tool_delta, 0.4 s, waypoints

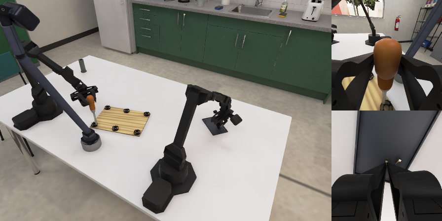R 318 858 936, 0 100 0, 77 0 63, 2. L -397 689 952, 62 14 -77, -78 0 -63, 36. Camera 1633, 0 62 79, 100 0 0

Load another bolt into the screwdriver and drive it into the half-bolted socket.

R500500500500500500499 L502499501499499500496
